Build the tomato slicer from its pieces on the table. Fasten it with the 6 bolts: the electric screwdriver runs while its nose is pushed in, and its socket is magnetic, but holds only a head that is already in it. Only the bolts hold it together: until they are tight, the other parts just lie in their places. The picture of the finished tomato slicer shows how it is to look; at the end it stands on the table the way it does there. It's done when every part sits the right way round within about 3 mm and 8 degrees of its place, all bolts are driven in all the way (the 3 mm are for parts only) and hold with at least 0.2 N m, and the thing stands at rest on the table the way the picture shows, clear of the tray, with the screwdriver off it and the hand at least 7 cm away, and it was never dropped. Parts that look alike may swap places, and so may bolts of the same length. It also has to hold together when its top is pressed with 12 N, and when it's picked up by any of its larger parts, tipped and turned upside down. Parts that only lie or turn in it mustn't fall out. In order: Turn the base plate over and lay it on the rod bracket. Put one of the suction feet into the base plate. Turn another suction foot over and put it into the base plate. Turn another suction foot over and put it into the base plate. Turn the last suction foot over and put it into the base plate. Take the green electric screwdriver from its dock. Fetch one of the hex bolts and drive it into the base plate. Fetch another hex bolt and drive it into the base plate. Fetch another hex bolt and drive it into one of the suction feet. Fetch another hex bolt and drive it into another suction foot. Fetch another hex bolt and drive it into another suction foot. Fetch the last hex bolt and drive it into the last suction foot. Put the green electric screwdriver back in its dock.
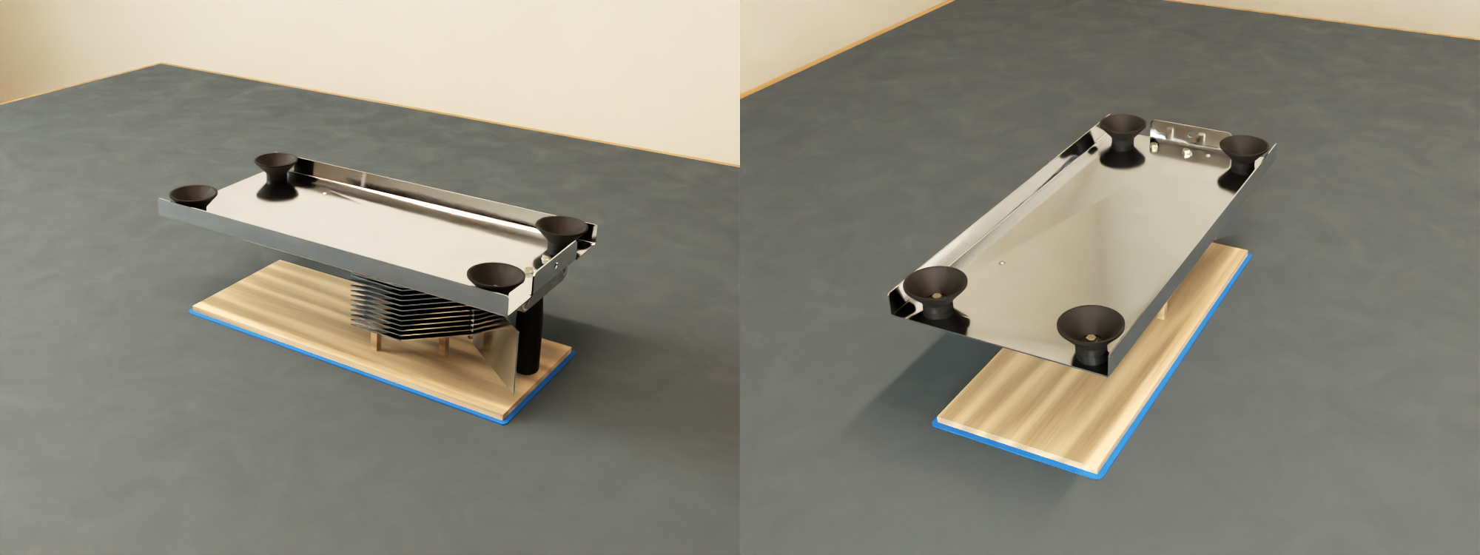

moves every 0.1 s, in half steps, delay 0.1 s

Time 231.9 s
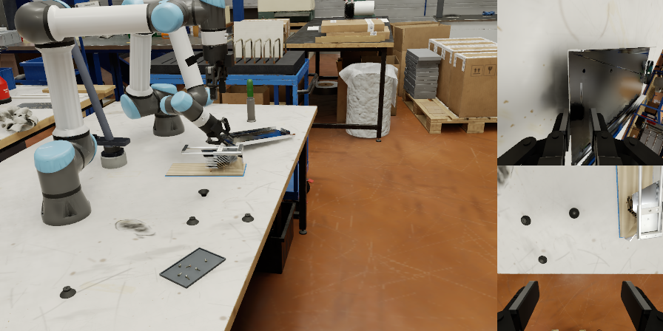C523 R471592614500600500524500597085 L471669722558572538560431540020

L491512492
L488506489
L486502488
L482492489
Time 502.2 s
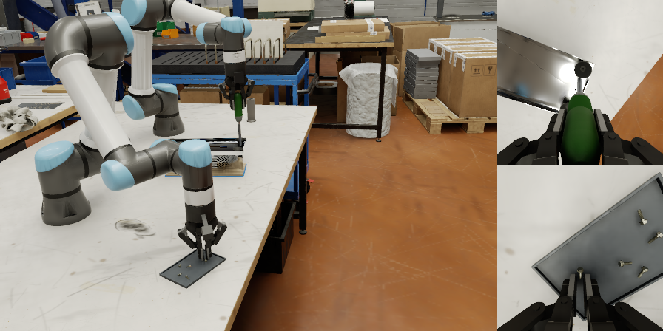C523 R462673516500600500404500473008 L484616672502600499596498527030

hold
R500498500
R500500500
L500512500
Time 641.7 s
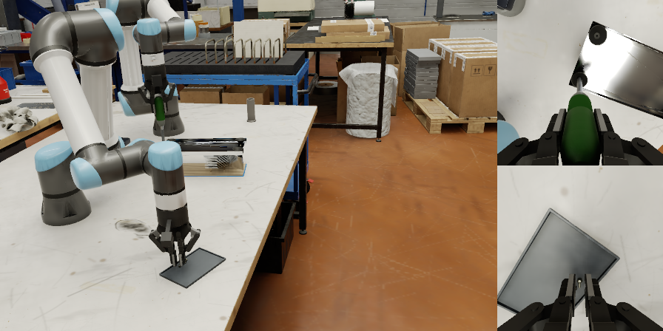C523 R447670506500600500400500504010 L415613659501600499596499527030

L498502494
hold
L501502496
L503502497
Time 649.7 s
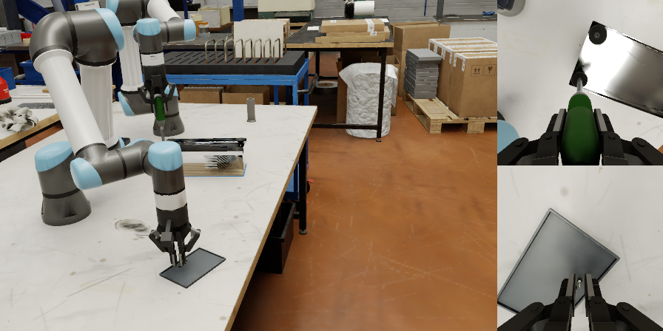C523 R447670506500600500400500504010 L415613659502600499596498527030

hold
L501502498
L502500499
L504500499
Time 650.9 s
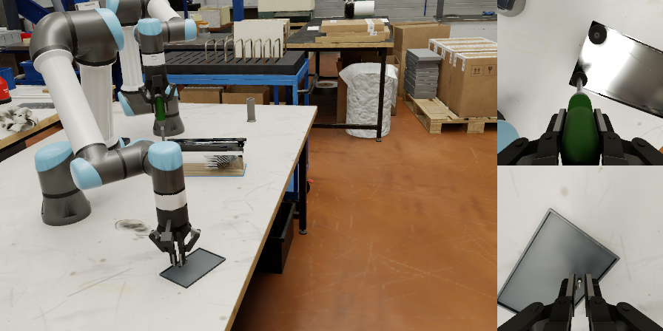C523 R447670506500600500400500504010 L415613659501600499596499527030

hold
L498500501
hold
hold
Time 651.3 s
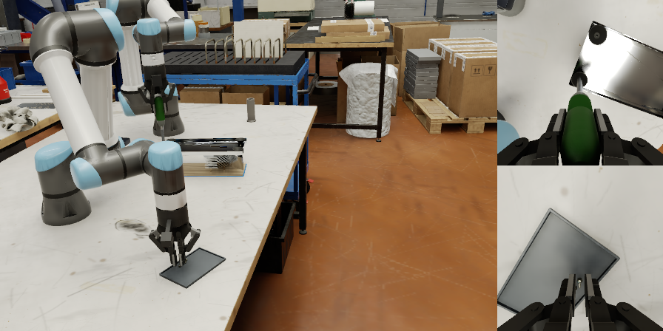C523 R447670506500600500400500504010 L415613659501600499596499527030

hold
L499500498
L498500494
L500502492
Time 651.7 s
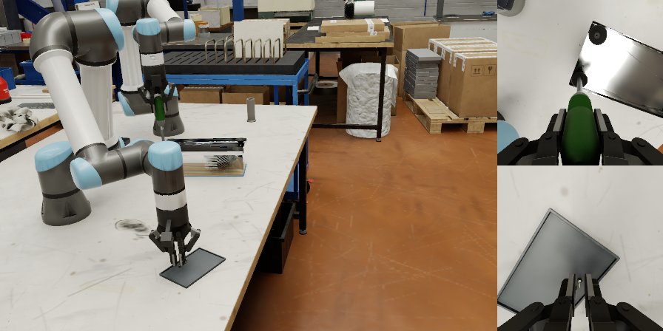C523 R447670506500600500400500504010 L415613659502600499596499527030

L503502495
L503502497
L504502499
L504502499
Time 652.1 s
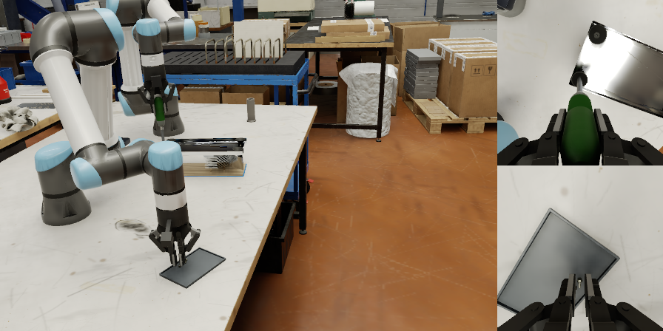C523 R447670506500600500400500504010 L415613658501600501596499527030

L504502501
hold
L502502501
L503502503
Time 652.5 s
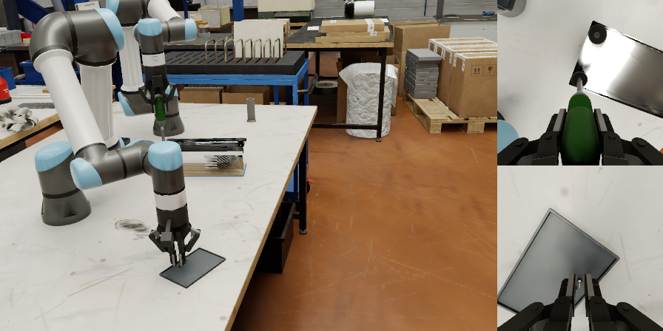C523 R447670506500600500400500504010 L416613659500600500596500527030

L504502505
L501502504
L499502504
hold
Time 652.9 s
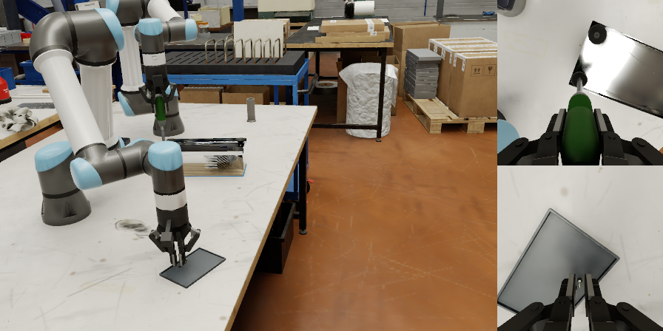C523 R447670506500600500400500504010 L416613659500600499596500527030

L499502502
L499502502
L497502503
L496502501
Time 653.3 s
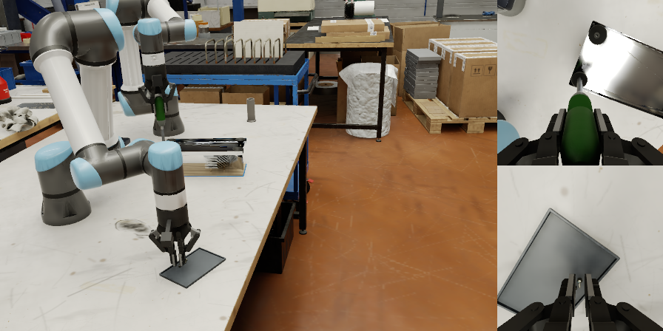C523 R447670506500600500400500504010 L415613660501600498596499527030

L496502499
L497502497
L497502497
L497502497
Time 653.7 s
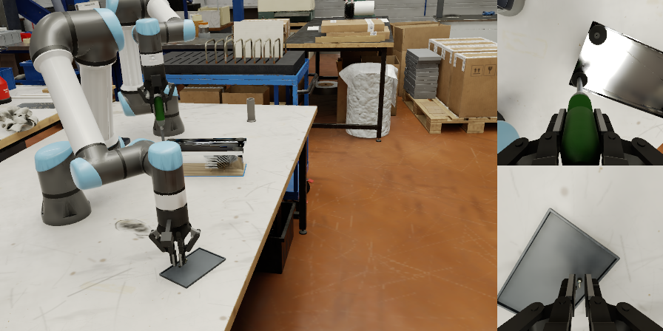C523 R447670506500600500400500504010 L415613659502600499596498527030

L499502496
L498502494
L500502494
hold
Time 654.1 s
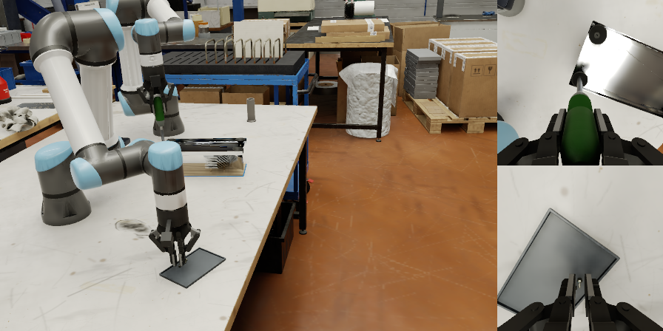C523 R447670506500600500400500504010 L414613658502600500596498527030

hold
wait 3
L500504500
L501506502
hold
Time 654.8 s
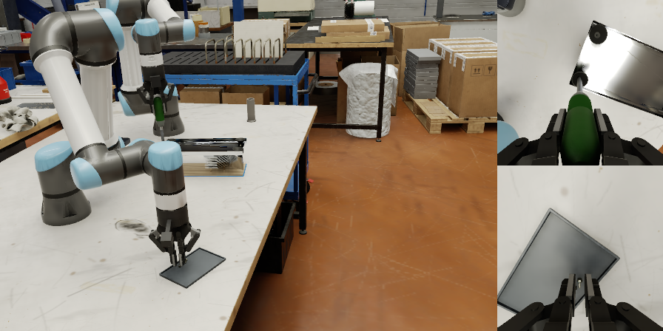C523 R447670506500600500400500504010 L415613658502600500596498527030

L500506500
hold
L499506498
hold
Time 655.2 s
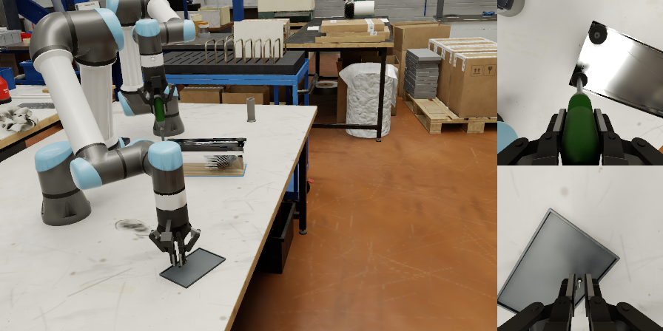C523 R447670506500600500400500504010 L415614659502600500596498527030

L500506500
L500506500
hold
L499506498
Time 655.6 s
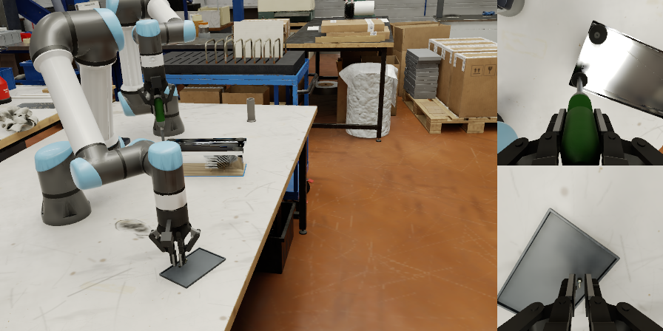C523 R447670506500600500400500504010 L415614659502600500596498527030

hold
hold
hold
L499506498
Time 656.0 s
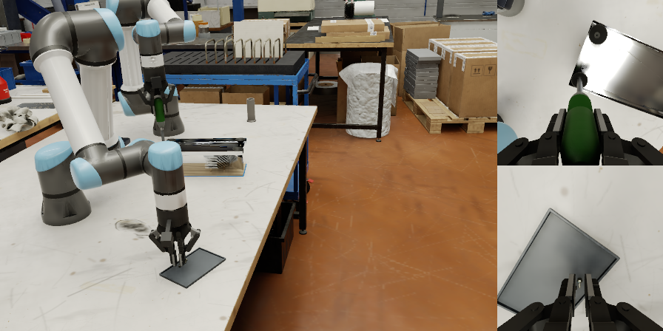C523 R447670506500600500400500504010 L415614659502600500596498527030

L499508498
hold
hold
hold
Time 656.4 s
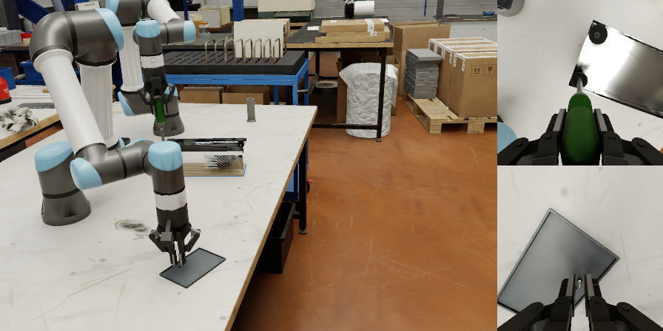C523 R447670506500600500400500504010 L415614659502600500596498527030

R500504500 L500506500
R500510500
R500514500
R501512498 L499508498
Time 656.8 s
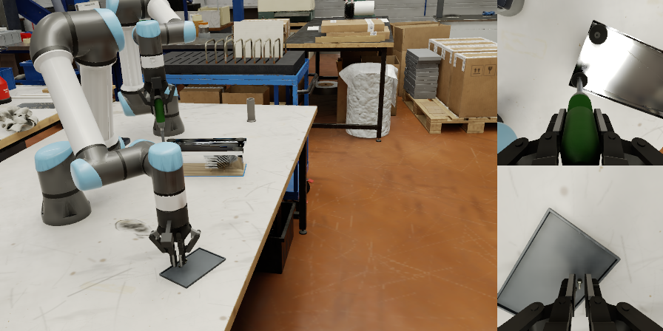C523 R446671506500600500400500504010 L415615659502600500596498527030

R501508498
R500504500
R500502500
R500502500
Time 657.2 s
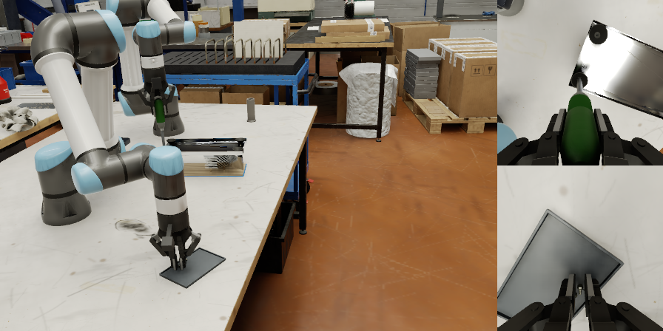C523 R447673505500600500400500504010 L415615659502600500596498527030

R500502500
L499508498
hold
hold
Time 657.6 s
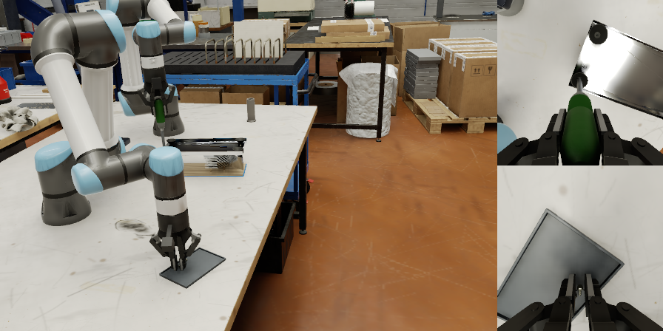C523 R447673505500600500400500504010 L415615659502600500596498527030

hold
R500500500500498500496
hold
hold
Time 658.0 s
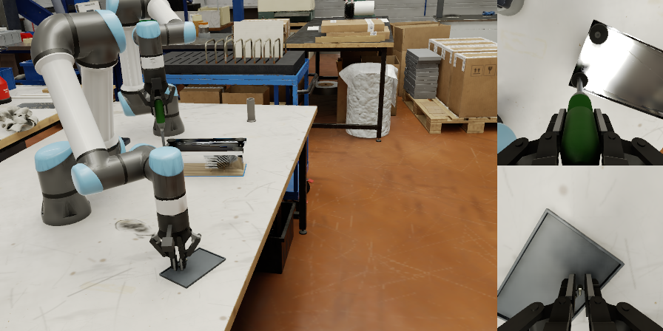C523 R447673505500600500400500503006 L415615659502600500596498528030

hold
L500508500
hold
hold
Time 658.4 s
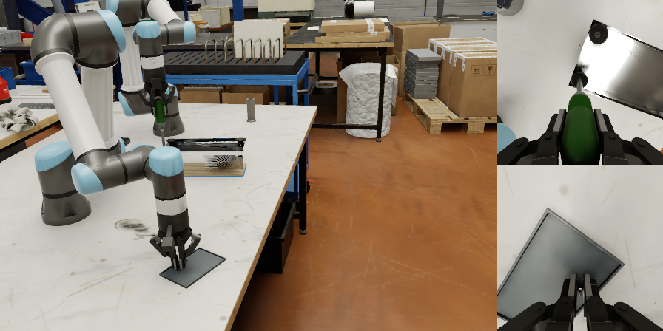C523 R447673505500600500400500503007 L415615659502600500596499527030

hold
hold
hold
R502492493
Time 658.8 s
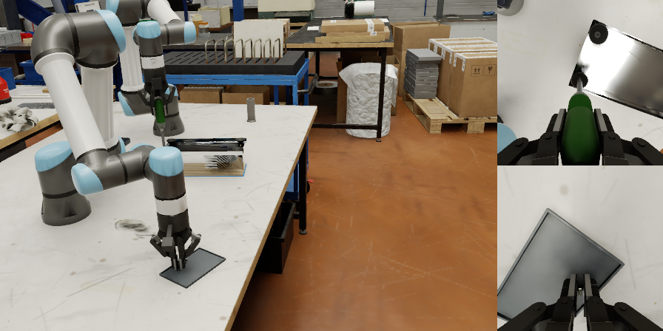C523 R447673505500600500400500503007 L415615659501600500596499527030

R505484484
R507488475
R508498470
R507510475
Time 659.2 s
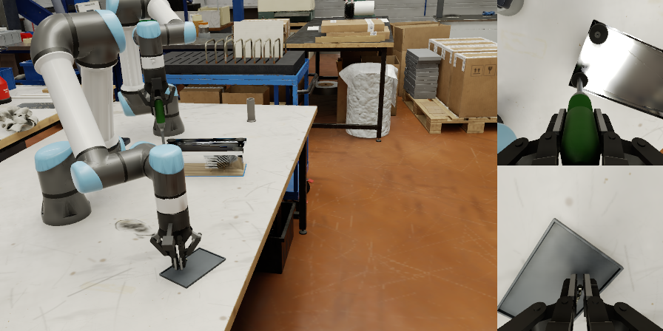C523 R448671501500600500400500503007 L415615659501600500596499527030

R504516486
R500512494
hold
hold
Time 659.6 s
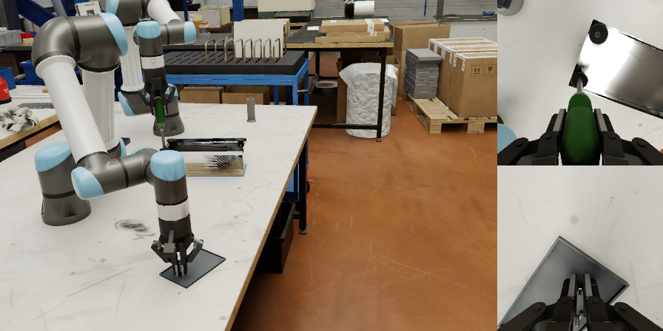C523 R449673498500600500400500503007 L415615659501600500596499527030

hold
R500500500500500500504
hold
hold
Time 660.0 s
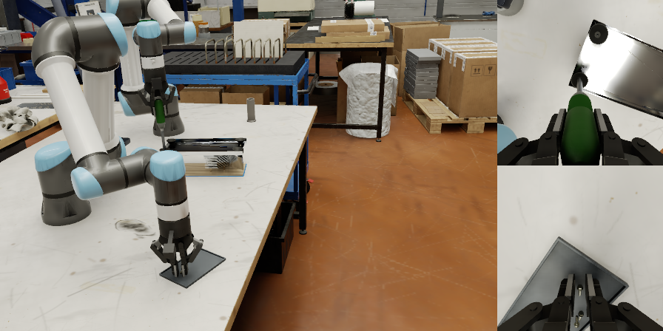C523 R448673498500600500400500503011 L415615659501600500596499527030

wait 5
R501496504
R501486510
R501480516499502498503
R501486525500502500503
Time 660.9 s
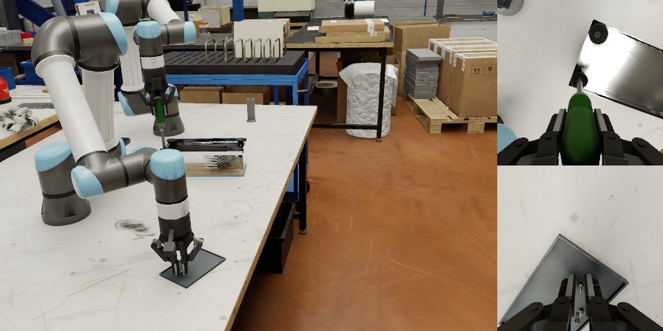C523 R449671500500600500400500503011 L415615659501600500596499527030

R501494525500500500495
R500500515
hold
R500500500
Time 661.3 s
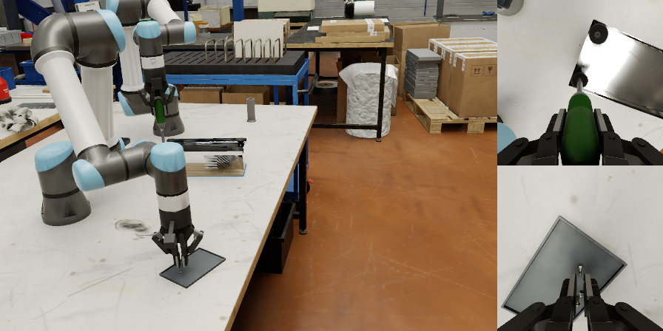C523 R449670504501600500400501504009 L415615659501600500596499527030

hold
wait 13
R500502500500504500500
R500508500500510500500
R502510499500512500500
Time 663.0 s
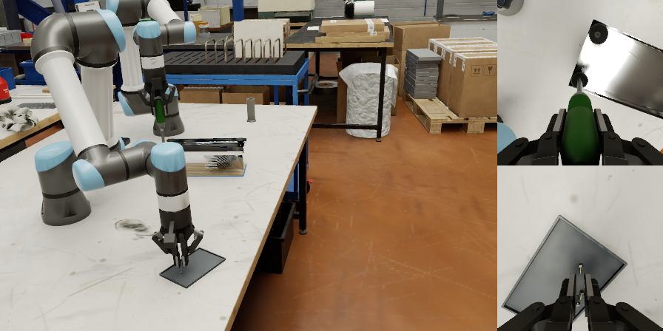C523 R449670504501600500400501506009 L415615659501600500596499527030

R502510499
R502508499
R500506500
R500504500
